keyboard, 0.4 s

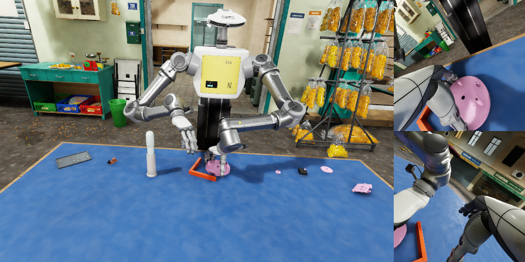R -11 476 823, 14 94 -31, 37 -34 -86, 104, tips 9 -10 133, 25 112 135, 6 113 135, -11 113 131. L 127 616 894, -1 100 1, 43 1 -90, 104, tips 8 18 130, 26 -116 133, 7 -115 133, -11 -112 132. Base. Camera 628, 2 43 90, 100 -5 0

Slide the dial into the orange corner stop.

L> a2 r1 e2 thumb 1 7 -4 index 0 -5 -2 middle 0 -3 -1 ring 0 -2 -1
